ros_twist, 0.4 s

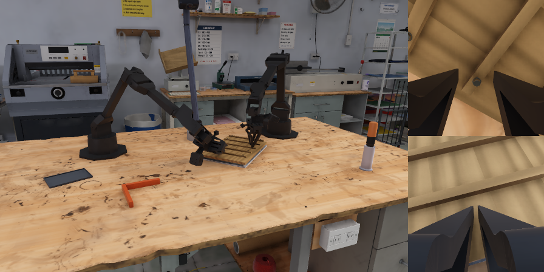R 330 -5 796, -37 65 -67, 87 49 0, 4. L 291 173 806, 0 0 -100, -96 28 0, 28. Camera 1417 -471 1230, -90 33 -29, 34 94 1

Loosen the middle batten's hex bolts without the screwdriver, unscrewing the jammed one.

right_twist: {linear: {x: 0.000, y: 0.000, z: 0.000}, angular: {x: 0.00, y: 0.00, z: 0.00}}
right_gripper: {position: 0.004}
left_twist: {linear: {x: 0.002, y: 0.000, z: 0.000}, angular: {x: 0.00, y: -0.01, z: -2.00}}
left_gripper: {position: 0.028}
